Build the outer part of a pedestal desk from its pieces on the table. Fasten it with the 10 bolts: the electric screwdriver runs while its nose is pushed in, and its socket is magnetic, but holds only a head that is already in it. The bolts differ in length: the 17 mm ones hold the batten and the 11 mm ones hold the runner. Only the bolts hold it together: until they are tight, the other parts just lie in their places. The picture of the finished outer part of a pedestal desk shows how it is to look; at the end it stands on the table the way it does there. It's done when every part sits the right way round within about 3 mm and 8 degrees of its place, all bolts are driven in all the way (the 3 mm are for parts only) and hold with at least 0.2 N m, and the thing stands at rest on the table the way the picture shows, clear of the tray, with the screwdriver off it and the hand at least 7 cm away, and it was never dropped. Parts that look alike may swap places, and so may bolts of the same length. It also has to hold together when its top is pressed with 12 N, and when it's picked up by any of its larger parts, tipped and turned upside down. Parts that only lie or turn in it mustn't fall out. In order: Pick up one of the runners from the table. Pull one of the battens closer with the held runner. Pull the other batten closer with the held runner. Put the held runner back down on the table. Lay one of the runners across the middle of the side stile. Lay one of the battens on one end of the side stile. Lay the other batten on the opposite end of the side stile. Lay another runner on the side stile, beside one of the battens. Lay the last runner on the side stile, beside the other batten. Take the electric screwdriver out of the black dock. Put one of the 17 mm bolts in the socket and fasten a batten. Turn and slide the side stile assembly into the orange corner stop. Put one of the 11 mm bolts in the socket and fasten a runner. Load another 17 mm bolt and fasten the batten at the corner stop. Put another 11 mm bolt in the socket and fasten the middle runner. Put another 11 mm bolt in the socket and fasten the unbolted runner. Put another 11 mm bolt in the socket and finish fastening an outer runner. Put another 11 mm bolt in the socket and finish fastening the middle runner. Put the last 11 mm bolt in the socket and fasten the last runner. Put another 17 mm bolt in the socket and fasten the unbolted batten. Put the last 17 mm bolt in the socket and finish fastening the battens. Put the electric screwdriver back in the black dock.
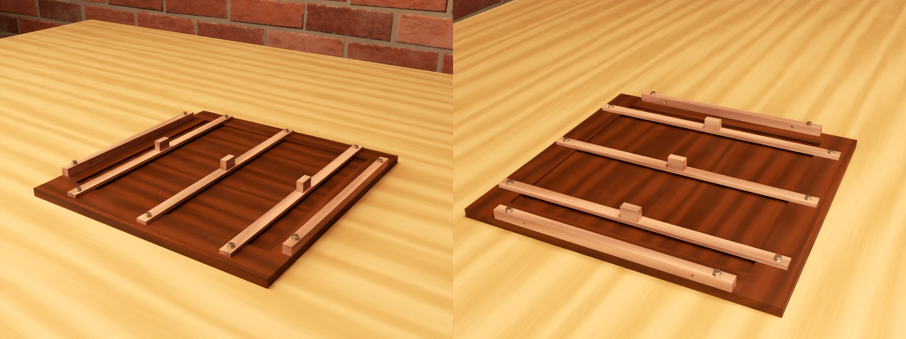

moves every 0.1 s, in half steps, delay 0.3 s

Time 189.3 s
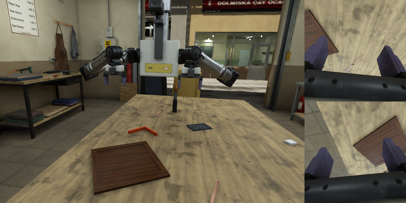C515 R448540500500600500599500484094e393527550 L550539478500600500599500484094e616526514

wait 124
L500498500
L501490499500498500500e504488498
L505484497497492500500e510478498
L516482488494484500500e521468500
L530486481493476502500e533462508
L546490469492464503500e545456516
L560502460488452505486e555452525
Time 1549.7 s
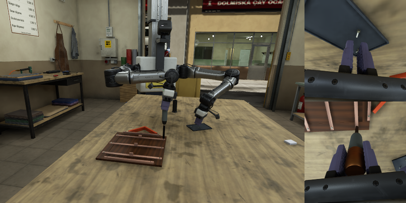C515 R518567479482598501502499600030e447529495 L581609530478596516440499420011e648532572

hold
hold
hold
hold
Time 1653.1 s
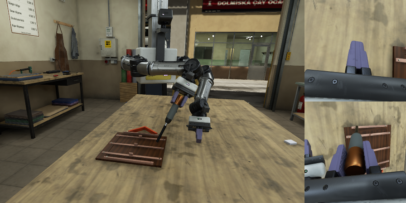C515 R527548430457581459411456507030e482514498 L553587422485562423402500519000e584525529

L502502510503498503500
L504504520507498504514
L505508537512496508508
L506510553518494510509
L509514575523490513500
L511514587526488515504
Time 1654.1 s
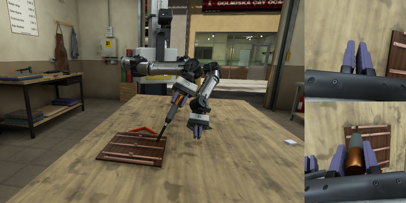C515 R527548430457581459411456507030e482514498 L556590441484574434401486509010e603518534

L512516598533482514500
L512516598533482514500
L510518600533482511500
L510520603533482511500e538492526
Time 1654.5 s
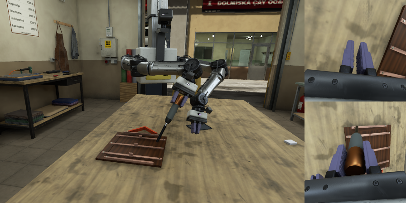C515 R527548430457581459411456507030e482514498 L558594461482585450403476493010e614515539

L510520603533482508500
L513518603533480508500
L513518603534480506500
L513514603533480505500e531496525
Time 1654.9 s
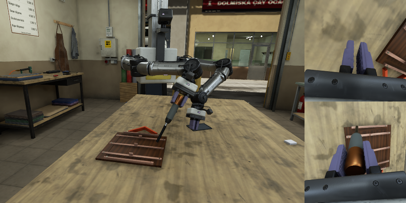C515 R527548430457581459411456507030e482513498 L561597482481593468407472475010e623513545

L512516601533480502500
L512516601534480501500
L510516600534478501500
L511520596534480501500e521506521
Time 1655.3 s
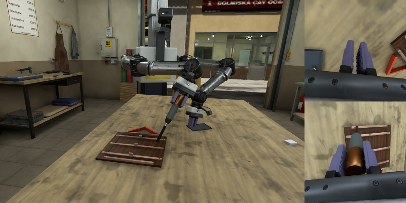C515 R527548430457581459411456507030e482514498 L563601503480597486413476456010e630513550

L511520593531480498500
L511518584528482498500
L508520569523486499500e520530523
L507516549517490499500e518534524
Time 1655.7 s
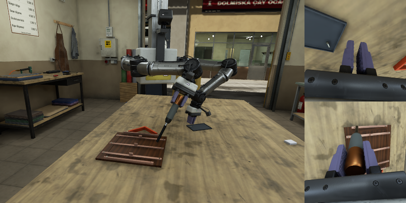C515 R527548430457581459411456507030e482513498 L566604523481598506421488440010e634514555

L506516529511494499500
L504510514506496500500
hold
L499502501501500499500
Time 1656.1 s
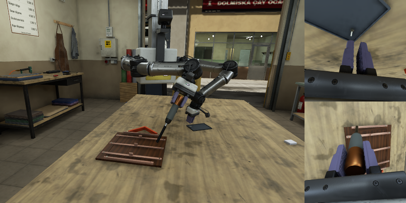C515 R527548430457581459411456507030e482513498 L568607536481596518427499431010e638519559

hold
hold
hold
hold
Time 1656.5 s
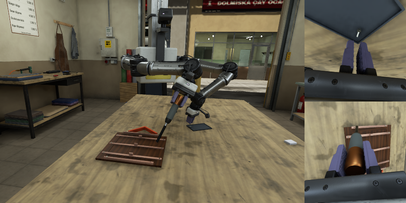C515 R527548430457581459411456507030e482513498 L568609537481596520428500430010e638520559

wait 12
L500502500
L499506499
L499508499
L500510497
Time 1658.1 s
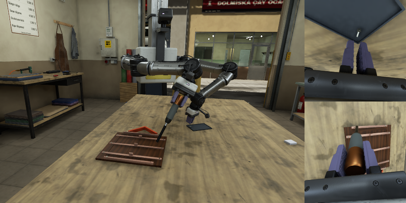C515 R527548430457581459411456507030e482513498 L568609537481596520428500430010e638520559

L501510499
L500512500
L500512500
L500510500
